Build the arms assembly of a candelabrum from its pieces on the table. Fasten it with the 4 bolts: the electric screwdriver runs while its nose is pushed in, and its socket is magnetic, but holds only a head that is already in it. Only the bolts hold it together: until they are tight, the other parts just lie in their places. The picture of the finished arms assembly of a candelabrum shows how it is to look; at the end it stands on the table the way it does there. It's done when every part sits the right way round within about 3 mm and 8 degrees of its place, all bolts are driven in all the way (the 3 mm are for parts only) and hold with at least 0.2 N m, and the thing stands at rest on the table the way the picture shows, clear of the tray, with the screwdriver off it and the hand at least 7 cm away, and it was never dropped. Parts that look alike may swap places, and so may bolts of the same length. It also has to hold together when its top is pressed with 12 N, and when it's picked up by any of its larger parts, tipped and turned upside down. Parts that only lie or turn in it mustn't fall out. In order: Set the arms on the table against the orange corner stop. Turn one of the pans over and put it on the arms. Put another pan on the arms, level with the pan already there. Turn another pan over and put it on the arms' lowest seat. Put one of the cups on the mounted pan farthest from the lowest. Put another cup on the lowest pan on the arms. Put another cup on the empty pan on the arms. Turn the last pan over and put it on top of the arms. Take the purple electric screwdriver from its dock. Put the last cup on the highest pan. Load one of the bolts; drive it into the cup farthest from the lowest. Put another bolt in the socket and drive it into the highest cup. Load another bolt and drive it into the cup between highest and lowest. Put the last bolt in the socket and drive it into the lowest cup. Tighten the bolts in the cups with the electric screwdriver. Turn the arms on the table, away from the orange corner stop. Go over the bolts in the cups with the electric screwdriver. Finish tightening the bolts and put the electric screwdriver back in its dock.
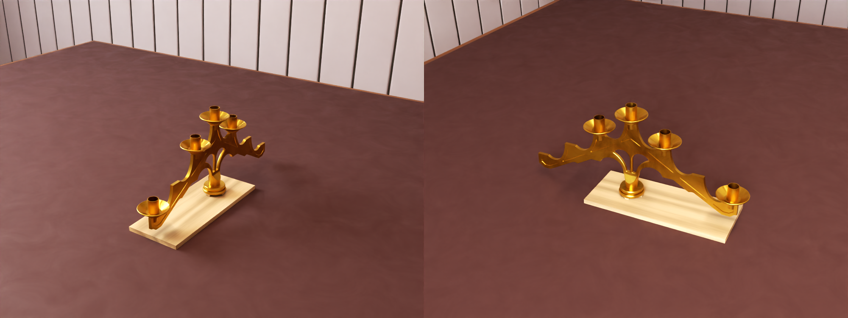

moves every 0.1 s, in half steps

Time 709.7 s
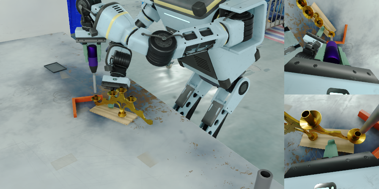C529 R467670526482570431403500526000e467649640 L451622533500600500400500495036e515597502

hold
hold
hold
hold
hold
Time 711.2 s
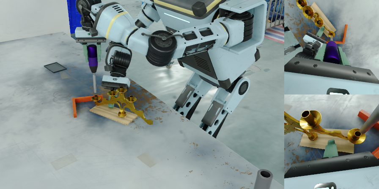C529 R467670526482570431403500526000e467649640 L451622533500600500400500495036e515597502

hold
hold
hold
hold
R501512502 L499500498
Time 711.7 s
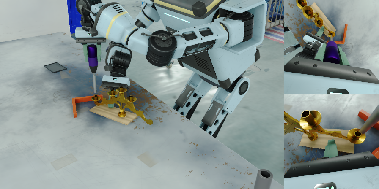C529 R467670526482570431403500526000e467649640 L451622533500600500400500495036e515597502

R501508502 L501504497
R501504502 L501510497
R501498502 L501512496
R501494502 L501510496
R500492500 L501508497
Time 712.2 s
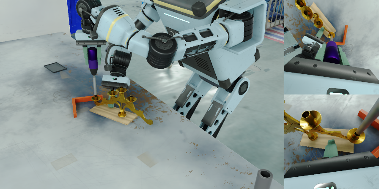C529 R467670527482571432403501526000e467649639 L451624532500600500400500495036e516598501

R502494499
hold
hold
hold
hold
Re518518498
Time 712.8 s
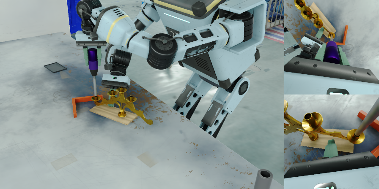C529 R468669527482571432403501526000e467649639 L452625532500600500400500495036e516599501

hold
hold
L501500502
L501502502
L501502502
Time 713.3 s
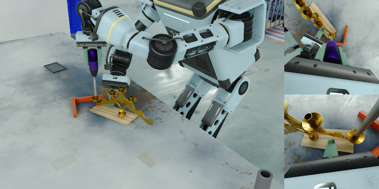C529 R468669527482571432403501526000e469651639 L452626532500600500400500495036e516599501

hold
L500500500
L500500500
hold
L499500498
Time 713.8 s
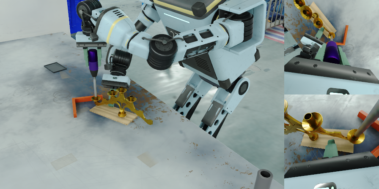C529 R468669527482571432403501526000e469651639 L452626532500600500400500495036e516600501

hold
L503500501
L501500502
hold
hold
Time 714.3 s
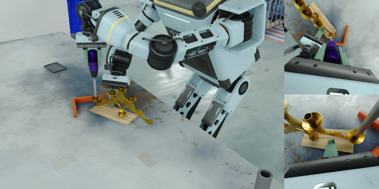C529 R468669527482571432403501526000e469651639 L452627532500600500400500495036e516600501

L502500499
hold
L500500500
hold
hold
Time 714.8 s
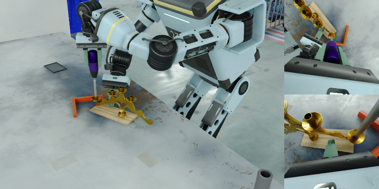C529 R468669527482571432403501526000e469651639 L452627532500600500400500495036e516600501

L500498500
hold
L500500500
hold
L500500500
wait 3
Le500510506
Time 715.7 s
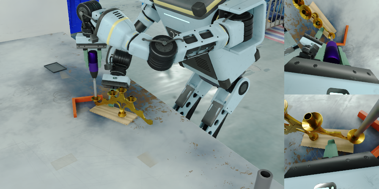C529 R468669527482571432403501526000e469651639 L452627532500600500400500495036e516600501

hold
L500502500
L500506500
L500508500
L500508500
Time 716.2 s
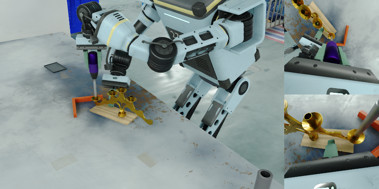C529 R468669527482571432403501526000e469651639 L451629532500600500400500495036e517602502

L500506500
hold
L500502500
hold
hold
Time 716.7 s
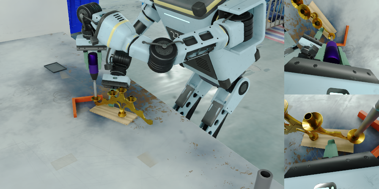C529 R468669527482571432403501526000e469651639 L452629532500600500400500495036e517603502

hold
hold
hold
hold
hold
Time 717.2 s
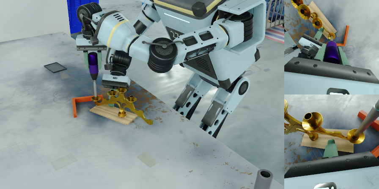C529 R468669527482571432403501526000e469651639 L452629532500600500400500495036e517603502

hold
L500500500
hold
L500504500
L500512500
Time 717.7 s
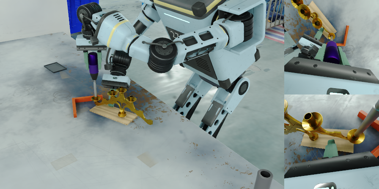C529 R468669527482571432403501526000e469651639 L452629532500600500400500495036e517603502

L500512500
L500500500
L500494500
hold
hold
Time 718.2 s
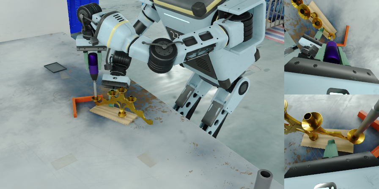C529 R468669527482571432403501526000e469651639 L451630532500600500400500495036e517603502

hold
hold
hold
L500498500
L500502500
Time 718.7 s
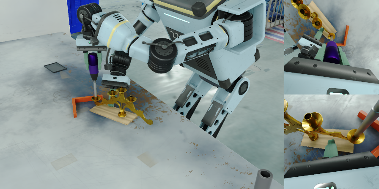C529 R468669527482571432403501526000e469651639 L452630532500600500400500495036e517603502

L500510500
L500516500
L500508500
L500496500
L500496500
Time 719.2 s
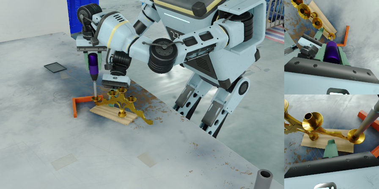C529 R468669527482571432403501526000e469651639 L452630532500600500400500494036e517603502

hold
hold
hold
Le499508504
hold
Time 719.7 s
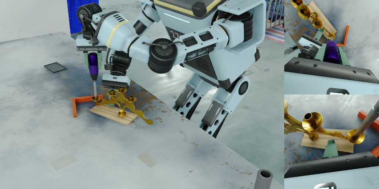C529 R468669527482571432403501526000e469651639 L452630532500600500400500495036e517604502

hold
hold
hold
hold
hold
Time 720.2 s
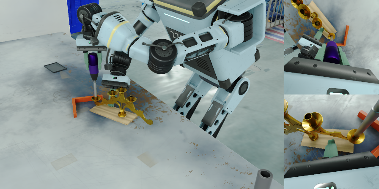C529 R468669527482571432403501526000e469651639 L452630532500600500400500495036e517604502

hold
hold
hold
hold
hold
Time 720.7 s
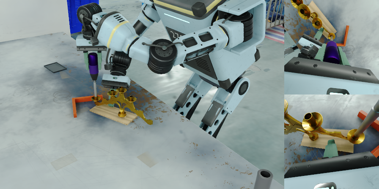C529 R468669527482571432403501526000e469651639 L452630532500600500400500495036e517604502

hold
hold
hold
hold
hold
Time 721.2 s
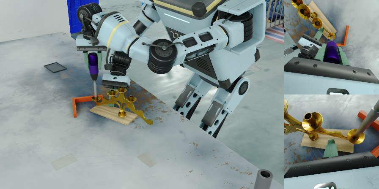C529 R468669527482571432403501526000e469651639 L452630532500600500400500495036e517604502

hold
hold
hold
hold
hold
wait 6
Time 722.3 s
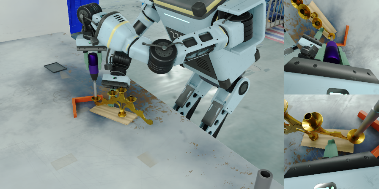C529 R468669527482571432403501526000e469651639 L452630532500600500400500495036e517604502

hold
hold
hold
hold
hold
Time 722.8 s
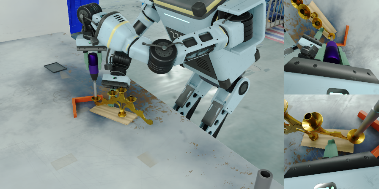C529 R468669527482571432403501526000e469651639 L452630532500600500400500495036e517604502

hold
hold
hold
hold
hold
hold
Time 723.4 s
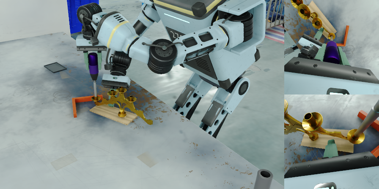C529 R468669527482571432403501526000e469651639 L452630532500600500400500495036e517604502

hold
hold
hold
hold
hold
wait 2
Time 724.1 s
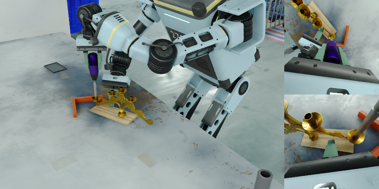C529 R468669527482571432403501526000e469651639 L452630532500600500400500495036e517604502

hold
hold
hold
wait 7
L500506500
L500514500
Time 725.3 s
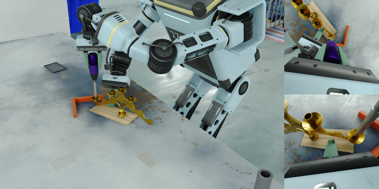C529 R468669527482571432403501526000e469651639 L452630532500600500400500495036e517604502

hold
L500500500
L500496500
hold
L500502500
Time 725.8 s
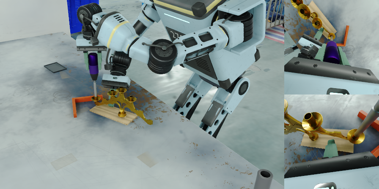C529 R468669527482571432403501526000e469651639 L452630532500600500400500495036e517604502

hold
hold
L498502501
L496500501
L495502504
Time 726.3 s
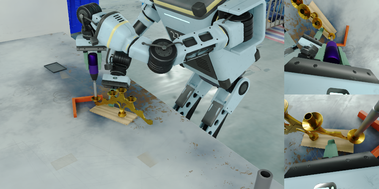C529 R468669527482571432403501526000e469651639 L451630532501600500400501495036e516604503

L497510503
L496514501
L498506501
L498496501
L496496501
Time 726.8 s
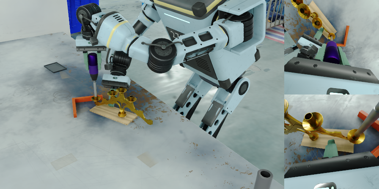C529 R468669527482571432403501526000e469651639 L451630532501600499400501494036e516604503

hold
hold
hold
L498500501
L502500499
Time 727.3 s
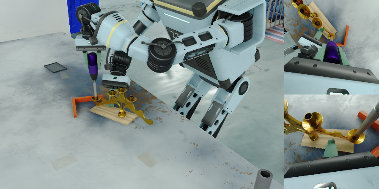C529 R468669527482571432403501526000e469651639 L451630532501600499400501495036e516603503

L507500496
L507506496
L503514497
L501510497
L501496497
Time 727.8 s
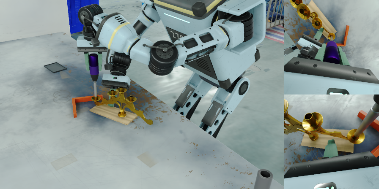C529 R468669527482571432403501526000e469651639 L452631532499600501400499494036e517605502

L501494497
hold
hold
hold
hold
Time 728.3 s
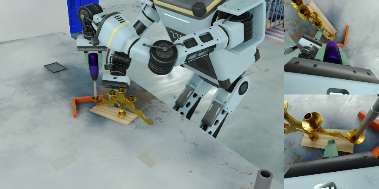C529 R468669527482571432403501526000e469651639 L452630531499600501400499495036e517605502

hold
L497500497
L497506497
L499514496
L499512498
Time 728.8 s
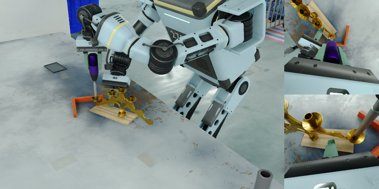C529 R468669527482571432403501526000e469651639 L452631531500600501400500495036e517605502

L499498496
L499494496
hold
L499500498
hold
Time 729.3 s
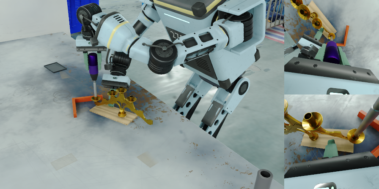C529 R468669527482571432403501526000e469651639 L451630531500600501400500495036e517604502

hold
L500500500
L499500504
L501502508
L501510508
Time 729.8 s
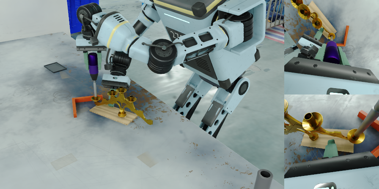C529 R468669527482571432403501526000e469651639 L451630532500600500400500495036e516604503

L500514506
L501504504
L501496502
L499496503
hold
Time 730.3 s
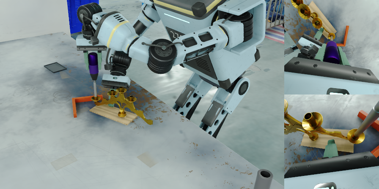C529 R468669527482571432403501526000e469651639 L451630532500600499400500494036e516604503

L501500504
hold
hold
hold
L503500501
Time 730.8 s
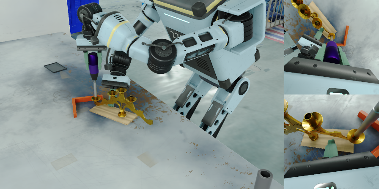C529 R468669527482571432403501526000e469651639 L452630532500600499400500495036e516604503

L504502501
L504508501
L503516501
L503508501
L503496501
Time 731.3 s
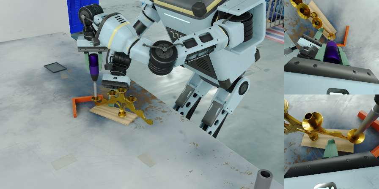C529 R468669527482571432403501526000e469651639 L452631532499600499400499494036e517605502

L503496501
hold
hold
hold
hold
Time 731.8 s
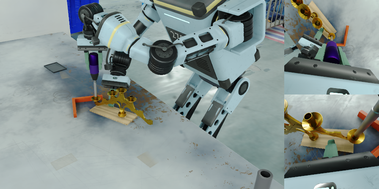C529 R468669527482571432403501526000e469651639 L452630532499600499400499495036e517605502

L500500500
L495500497
L492504496
L495512497
hold
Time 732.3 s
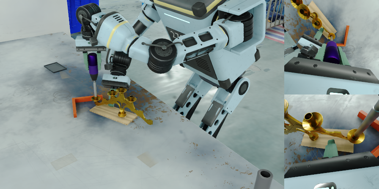C529 R468669527482571432403501526000e469651639 L451630532501600500400501495036e516604503

L497502499
L497494499
hold
L497500499
hold
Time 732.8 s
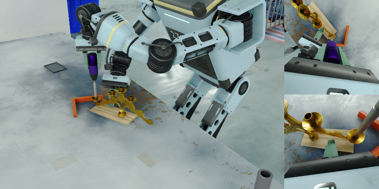C529 R468669527482571432403501526000e469651639 L451630532501600500400501495036e516604503

hold
hold
L500500500
L503500501
hold
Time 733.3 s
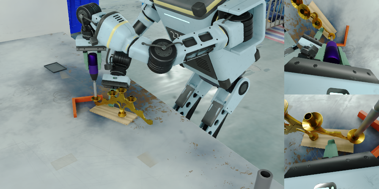C529 R468669527482571432403501526000e469651639 L451630532501600500400501495036e516604503

hold
hold
hold
hold
hold
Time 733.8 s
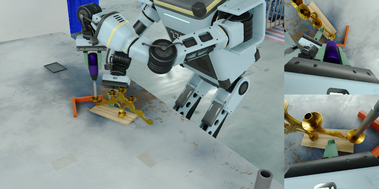C529 R468669527482571432403501526000e469651639 L451630532500600500400500495036e516604503

hold
hold
hold
hold
hold
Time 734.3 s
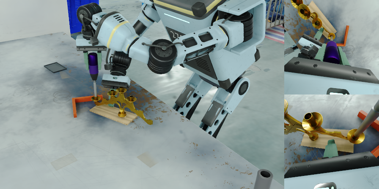C529 R468669527482571432403501526000e469651639 L451630532500600500400500495036e516604503

hold
hold
hold
hold
hold
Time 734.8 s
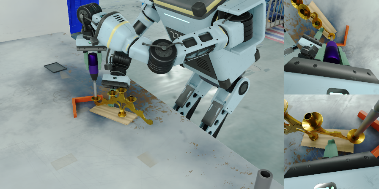C529 R468669527482571432403501526000e469651639 L451630532500600500400500495036e516604503

hold
hold
hold
hold
hold
